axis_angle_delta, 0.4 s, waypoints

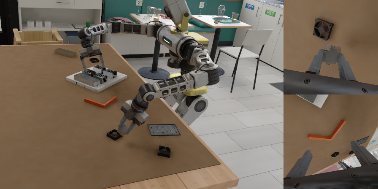R 511 -68 162, -16 61 -78, -97 7 25, 91. L 506 449 86, 32 -22 -92, -51 78 -36, 33. Base. Camera 938 1499 818, -38 -81 -44, -92 38 11

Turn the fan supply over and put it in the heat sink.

right position: -1.4 6.6 3.0; rotation: 0.73 0.32 -0.60 34.4; gripper: 10.3
left position: -0.5 -9.3 3.0; rotation: -0.99 0.10 0.07 21.1; gripper: 2.3
base: 0.0 0.0 0.0
